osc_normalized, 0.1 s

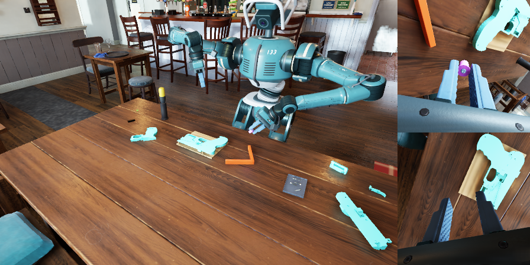R 380 -172 1071, -14 14 -98, 80 60 -3, 33. L 361 107 886, 6 -65 -76, 21 -73 65, 16. Base. Camera 1281 476 1443, -69 -52 -51, -59 81 -3

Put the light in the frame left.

[0.015, 0.020, -0.054, -0.002, 0.025, -0.115, 0.39, 0.011, -0.136, 0.031, -0.109, 0.012, 0.015, 0.77, 0.000, 0.000, 0.000]
